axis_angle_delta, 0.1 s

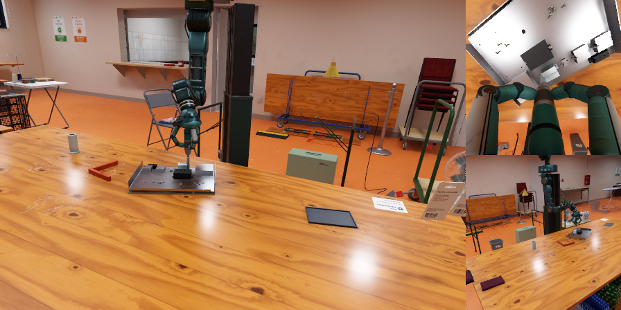R 150 363 119, 3 0 -100, 36 -93 1, 24, tips 0 -20 136, 19 11 136, -17 10 136. Base. Camera 199 1485 494, -19 -92 -34, -98 19 5

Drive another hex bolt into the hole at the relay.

position: 0.0 0.0 0.0; gripper: 0.9; thumb: 0.0 1.5 -1.0; index: -1.5 -1.7 -1.5; middle: 1.1 -1.6 -1.2
base: 0.0 0.0 0.0
